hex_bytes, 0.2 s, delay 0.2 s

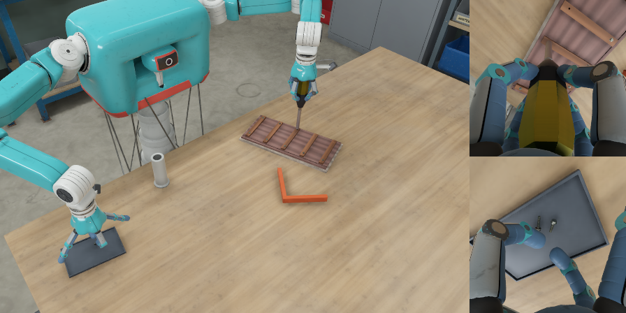R -363 875 622, 0 100 0, 70 0 -72, 11, tips 0 -12 111, 94 0 110, 0 12 111, -96 0 109. L 217 741 1095, 1 100 0, 72 -1 -70, 26, tips 0 21 120, 21 0 121, 0 -19 120, -19 0 120. Base. Camera 903, 0 68 73, 100 0 0

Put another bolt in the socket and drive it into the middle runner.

800800800800800800EA28008008008008008008008008008008008007FD801807800800800E87800800800800800800800800800800800800800800800
